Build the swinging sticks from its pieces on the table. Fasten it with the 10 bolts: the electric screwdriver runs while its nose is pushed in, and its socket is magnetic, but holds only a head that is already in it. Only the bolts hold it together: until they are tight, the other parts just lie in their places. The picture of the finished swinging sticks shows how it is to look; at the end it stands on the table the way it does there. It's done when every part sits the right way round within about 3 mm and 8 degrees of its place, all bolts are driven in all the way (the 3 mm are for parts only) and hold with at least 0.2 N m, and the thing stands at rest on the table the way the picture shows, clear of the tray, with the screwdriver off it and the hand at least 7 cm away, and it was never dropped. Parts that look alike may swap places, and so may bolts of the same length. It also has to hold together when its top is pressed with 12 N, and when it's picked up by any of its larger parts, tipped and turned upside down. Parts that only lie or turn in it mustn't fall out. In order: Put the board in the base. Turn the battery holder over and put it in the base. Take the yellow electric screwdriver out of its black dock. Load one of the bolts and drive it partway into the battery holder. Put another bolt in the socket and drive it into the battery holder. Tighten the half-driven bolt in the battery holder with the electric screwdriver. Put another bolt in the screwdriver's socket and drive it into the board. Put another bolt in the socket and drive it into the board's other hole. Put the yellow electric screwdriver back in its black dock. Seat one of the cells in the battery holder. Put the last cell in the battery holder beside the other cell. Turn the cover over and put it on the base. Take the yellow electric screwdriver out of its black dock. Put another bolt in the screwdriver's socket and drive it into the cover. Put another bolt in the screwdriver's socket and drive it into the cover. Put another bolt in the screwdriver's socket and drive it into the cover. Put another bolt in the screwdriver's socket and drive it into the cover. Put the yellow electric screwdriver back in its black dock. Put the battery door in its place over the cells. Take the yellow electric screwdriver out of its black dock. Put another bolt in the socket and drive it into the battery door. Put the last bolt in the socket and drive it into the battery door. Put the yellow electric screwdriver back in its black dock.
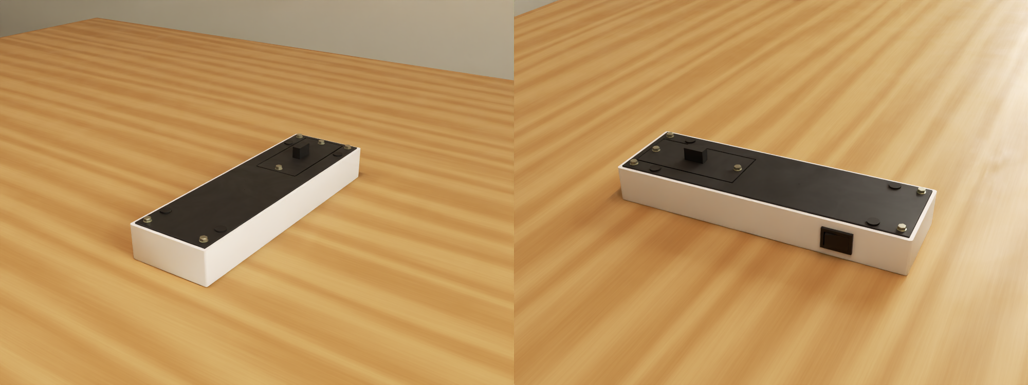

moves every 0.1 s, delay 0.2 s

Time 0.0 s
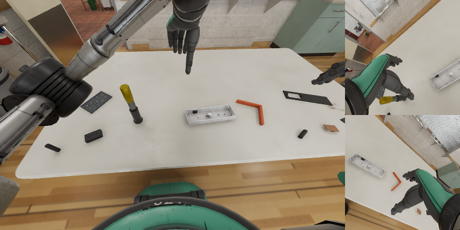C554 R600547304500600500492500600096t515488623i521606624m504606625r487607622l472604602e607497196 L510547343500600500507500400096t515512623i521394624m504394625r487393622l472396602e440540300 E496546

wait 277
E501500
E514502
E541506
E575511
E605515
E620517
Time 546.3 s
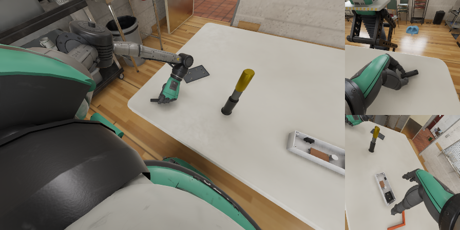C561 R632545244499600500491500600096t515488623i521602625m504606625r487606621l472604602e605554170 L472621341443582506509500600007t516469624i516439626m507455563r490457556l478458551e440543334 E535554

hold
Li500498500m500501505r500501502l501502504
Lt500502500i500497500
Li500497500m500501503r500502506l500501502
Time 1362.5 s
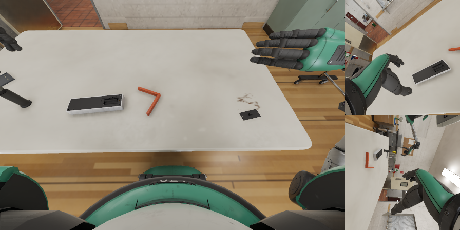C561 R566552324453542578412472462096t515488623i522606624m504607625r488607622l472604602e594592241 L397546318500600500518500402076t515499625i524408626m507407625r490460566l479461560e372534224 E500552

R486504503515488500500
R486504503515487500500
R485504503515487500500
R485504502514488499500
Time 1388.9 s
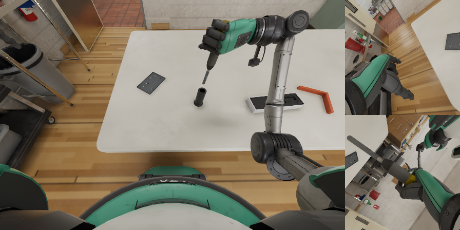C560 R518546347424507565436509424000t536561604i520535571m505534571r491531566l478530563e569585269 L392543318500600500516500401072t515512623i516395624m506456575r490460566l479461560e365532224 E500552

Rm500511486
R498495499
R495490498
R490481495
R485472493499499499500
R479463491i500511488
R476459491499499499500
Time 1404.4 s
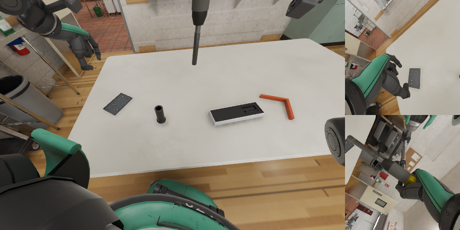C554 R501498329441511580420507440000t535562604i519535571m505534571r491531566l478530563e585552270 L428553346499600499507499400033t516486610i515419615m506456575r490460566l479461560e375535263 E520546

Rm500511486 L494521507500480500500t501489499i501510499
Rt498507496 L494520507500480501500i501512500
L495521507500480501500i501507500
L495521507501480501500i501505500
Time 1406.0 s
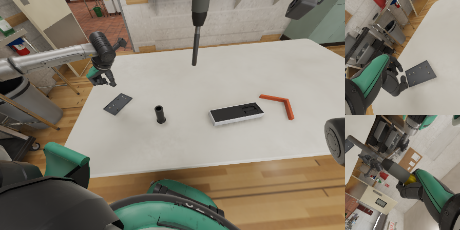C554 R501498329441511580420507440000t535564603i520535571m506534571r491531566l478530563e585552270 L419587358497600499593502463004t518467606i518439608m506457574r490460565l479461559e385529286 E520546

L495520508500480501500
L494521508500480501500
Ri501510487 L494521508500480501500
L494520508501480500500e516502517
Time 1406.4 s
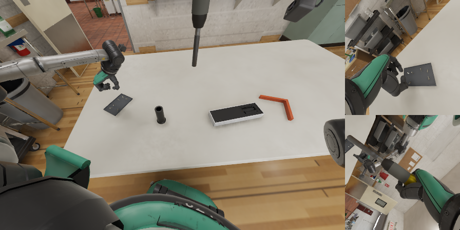C554 R501498330441511580420507440000t536562603i520535571m506534571r491531566l478530563e585552270 L417595361497600499599502488004t518467606i518439608m506457574r490460566l479461560e391530294 E520546

L495520507501481500500
Rm499510485 L494520507501481500500
L495519507500480500500
L495520507500480501500
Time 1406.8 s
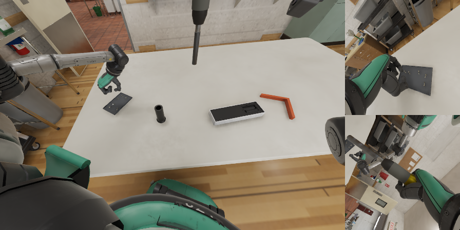C555 R501497329441512580420507440000t536562603i520535571m506534571r491531566l478530563e585551270 L414604364497600499598503519004t518467606i518439608m506457574r490460566l479461560e397530300 E520546

L495520507500480501500
Rt498504498 L495520507500481500500
Rt498505497 L495518507501483500500
L495516505501485500500
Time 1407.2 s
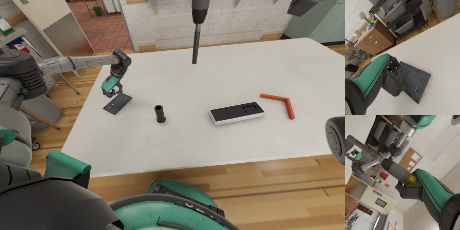C555 R501497329441511580420507440000t536562603i520535571m505534570r491531566l478530563e585551270 L412612367497600497589504546004t518467606i518439608m506457574r490460566l479461560e405534306 E520546

Rt497506497 L497511504500489500500
Rt497506497 L498506502500494500500
Rt497507496m500511486 L499502501
Rt498504498
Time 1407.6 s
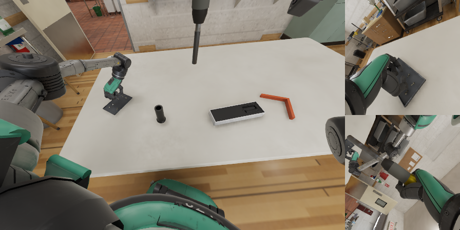C555 R501497329441511580420507440000t535563603i520535571m505534570r491531566l478530563e585551270 L411618369498600497579504562004t518467606i518439608m506457574r490460566l479461560e413539310 E520546

Rt499504498
hold
Rt498505497
hold
Rt498506496
hold
Rt497506496 L500500499500499500500
Rt497507496
hold
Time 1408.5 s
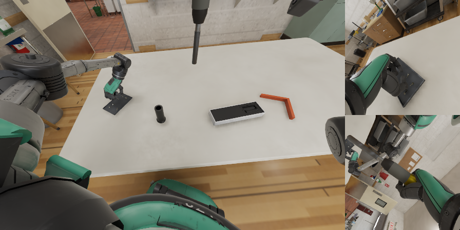C555 R501497329441511580420507440000t535563602i520535571m506534570r491531566l478530563e585551270 L410619369497600497578504562004t518467606i518439608m506457574r490460566l479461560e413540310 E520546

L500499500
Rt497507496m499511486
hold
Rt497508496
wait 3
Rt497509494
hold
hold
Rt497509494
hold
hold
Rt497509494
Rt497510494
hold
hold
Rt497510493
hold
Rr498511484 L500500500
L500503500
L500506500
Rt498510493 L500509500
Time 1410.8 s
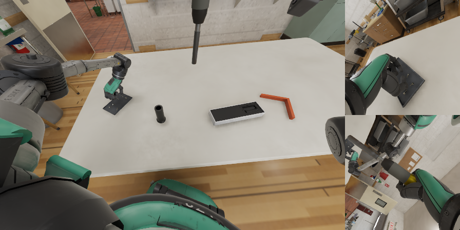C555 R501497329441511580420507440000t535565602i519535571m505534570r491531566l478530563e585551270 L410619369497600497578504563004t518467606i518439608m506457574r490460566l479461560e414540310 E520546

Rm500511487 L500510500
L501508500
L500505500
Rr499511484 L500502500
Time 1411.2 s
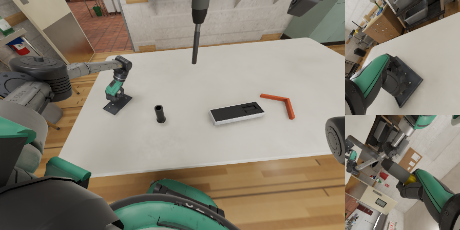C555 R501497329441511580420507440000t535565602i519535571m506534571r491531566l478530563e585551270 L410623370498600497578504563004t518467606i518439608m506457574r490460566l479461560e415542311 E520546

Rt498510493
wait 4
L500500500
L500501500
Rm499511486 L500502500
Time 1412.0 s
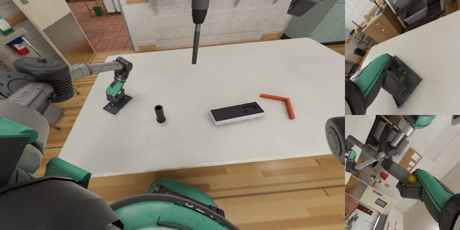C555 R501497329441511580420507440000t535565601i519535571m506534571r491531566l478530563e585551270 L410624370497600497578504563004t518467606i518439608m506457574r490460566l479461560e416543311 E520546

L500502500
L500502500
L500502499
Rt498509493 L500499500
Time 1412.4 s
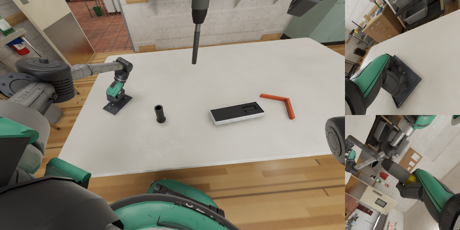C555 R501497329441511580420507440000t535565601i519535571m505534571r491531566l478530563e585551270 L410624370497600497578504563004t518467606i518439608m506457574r490460566l479461560e416543311 E520546

L500499500t499500501i499500500
Ri502509487
hold
Rt498509495
hold
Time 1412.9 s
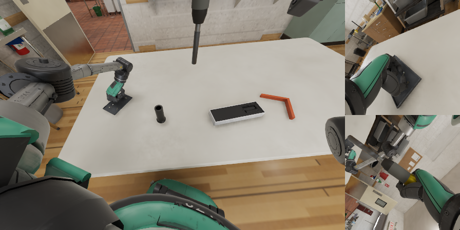C555 R501497329441511580420507440000t536566600i520535571m505534571r491531566l478530563e585551270 L410624370498600497578504563004t517467606i518439608m506457574r490460566l479461560e416543311 E520546

Rt498509495
hold
Rm500511486
Lt501500500
hold
Rr499512485 Lt500495500i500505500
Li501505500
Li501505500
Ri501509486 Li501505500
Li500505500
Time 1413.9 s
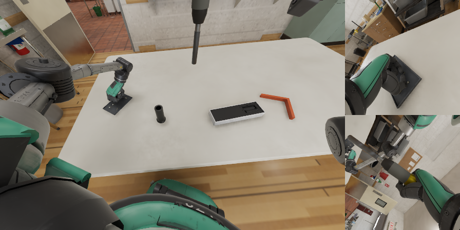C555 R501497329441511580420507440000t536565602i520535571m506534571r491531566l478530563e585551270 L410624370498600497578504563000t517463606i519443608m506457574r490460566l479461560e416543311 E520546

Rl499508482 Lt500499500i500504500
Lt500497500
Lt500496500
Lt500499499i500502499m500500499l500500499
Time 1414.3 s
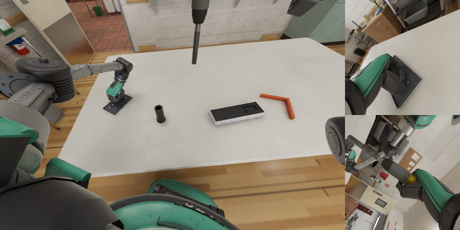C555 R501497329441511580420507440000t536565602i520535571m506534571r491531566l478530563e585551270 L410624370497600497578504563000t517462607i519448608m506457574r490460566l479461560e416543311 E520546

Lm500500498r500500499l500500498
Rt498509493 Lm500500497r500499498
L500498499l500499498
L500495499m500500498r500500498
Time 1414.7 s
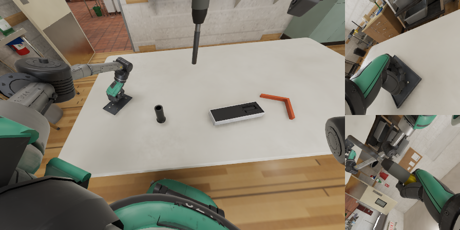C555 R501497329441511580420507440000t536565602i520535571m506534571r491531566l478530563e585551270 L410624370497600497578504563000t517462607i519448608m507457573r490460565l479461558e416543311 E520546

Rm499510485 L500490500
L500487500
L500488500
Rt498508495l500508481 L500491499
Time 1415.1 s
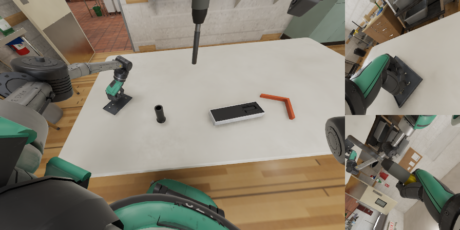C555 R501497329441511580420507440000t536566600i520535571m505534570r491531566l478530563e585551270 L410622370497600497578504563000t517462607i519449608m507456571r490460563l479460557e415542311 E520546

hold
hold
Rt498508495
hold
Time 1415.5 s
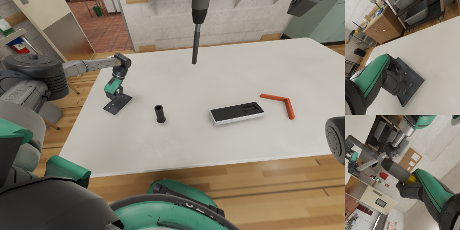C555 R501497329441511580420507440000t536566601i520535571m505534570r491531566l478530563e585551270 L410619370497600497578504563000t517462607i519449608m507456571r490460563l479460557e414540311 E520546

Rt498508496 Lt501499499
hold
Rm499511486
hold
hold
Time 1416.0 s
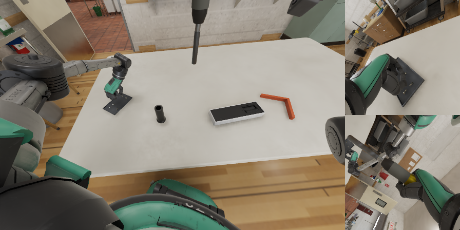C555 R501497329441511580420507440000t536565602i520535571m505534570r491531566l478530563e585551270 L410619370497600497578504563000t518462606i519449608m507456571r490460563l479460557e414540311 E520546

Rm500511486
hold
Rt497509494
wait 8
Rr498511484
Lt499499499
hold
hold
Lt500499500
